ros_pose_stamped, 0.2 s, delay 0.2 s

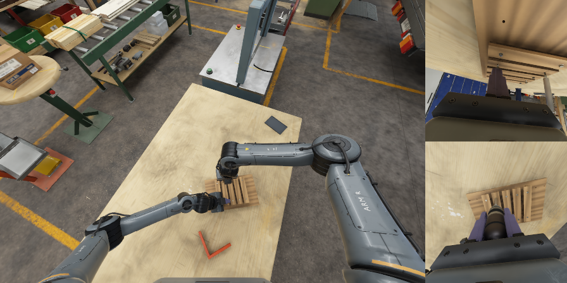R 377 -65 171, 1 -1 -100, 12 -99 1, 35. L 269 -82 57, 9 -64 -76, 99 13 0, 0. Base. Head 0 64. Camera 222 0 929, 44 0 -90, 0 -100 0
right_pose: {position: {x: 0.3766, y: -0.0652, z: 0.1715}, orientation: {x: 0.998, y: 0.061, z: 0.002, w: 0.006}}
right_gripper: {position: 0.0354}
left_pose: {position: {x: 0.2688, y: -0.0816, z: 0.0571}, orientation: {x: 0.620, y: 0.704, z: -0.226, w: 0.260}}
left_gripper: {position: 0.0000}
base: {forward: 0.0000, left: 0.0000, turn_left: 0.000}
head: {pan: 0.002, tilt: 1.118}

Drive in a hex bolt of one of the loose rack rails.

right_pose: {position: {x: 0.3746, y: -0.0642, z: 0.1705}, orientation: {x: 0.998, y: 0.061, z: 0.002, w: 0.006}}
right_gripper: {position: 0.0000}
left_pose: {position: {x: 0.2670, y: -0.0805, z: 0.0512}, orientation: {x: 0.622, y: 0.706, z: -0.224, w: 0.256}}
base: {forward: 0.0000, left: -0.0001, turn_left: 0.000}
head: {pan: 0.004, tilt: 1.118}
